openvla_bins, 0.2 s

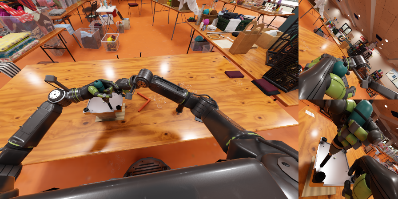R -166 -25 586, -24 52 82, -90 -44 2, 4, tips 17 33 107, 18 61 108, 6 43 74, -10 40 66, -21 39 60. L -156 -34 427, 93 30 -23, -38 75 -55, 20, tips 15 -23 124, 15 -71 125, 6 -44 74, -9 -37 71, -21 -33 68. Base. Head -8 52. Camera 611, 0 -62 -79

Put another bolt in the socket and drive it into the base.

128 128 128 128 128 128 13 128 128 128 128 128 128 128 128 128 128 128 128 128 128 128 128 128 128 128 128 128 53 128 128 128 128 128 128 129 128 128 128 128 128 128 128 128 128 128 128 128 128
